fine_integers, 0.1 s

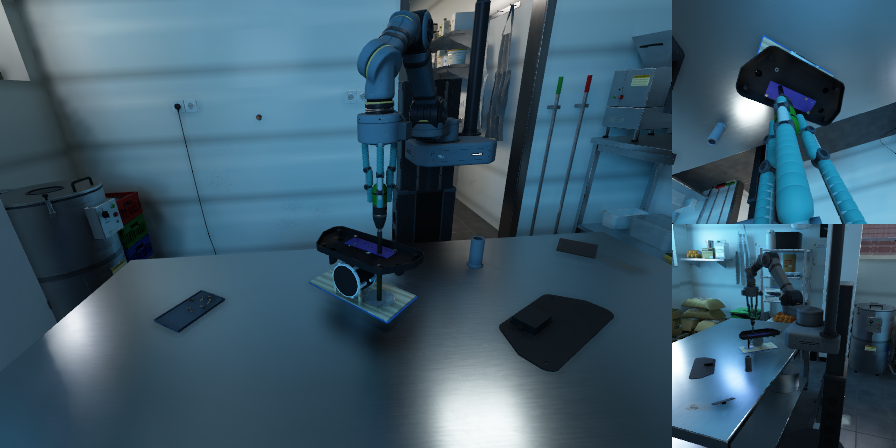R 538 -308 272, -2 1 -100, 37 -93 -1, 35. Base. Camera 1288 -438 512, -93 2 -37, 5 100 -5
53760,-30831,27192,-30732,-5976,334,3537,0,0,0

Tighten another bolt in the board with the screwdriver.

53675,-30764,26846,-30673,-5942,430,0,-1,-12,0
